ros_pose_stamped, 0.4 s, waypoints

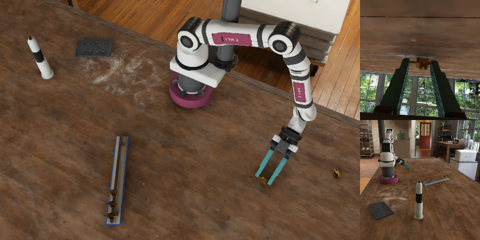R 213 380 778, 81 -12 -57, 14 99 0, 34. Camera 763 382 1848, -48 -27 -84, -49 87 -1
pose: {position: {x: 0.2131, y: 0.3798, z: 0.7783}, orientation: {x: 0.063, y: 0.885, z: -0.032, w: 0.461}}
gripper: {position: 0.0337}

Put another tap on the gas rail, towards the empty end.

pose: {position: {x: 0.2169, y: 0.3611, z: 0.7982}, orientation: {x: 0.063, y: 0.888, z: -0.086, w: 0.447}}
gripper: {position: 0.0237}
